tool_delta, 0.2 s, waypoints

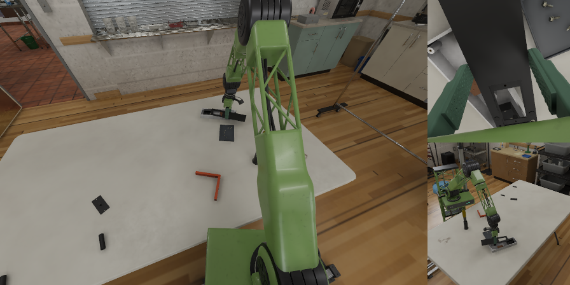R 99 688 883, -1 100 1, -30 1 -95, 69. Base. Head 2 48. Camera 747, 0 74 67, 100 0 0

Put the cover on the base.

R463517499500500485490
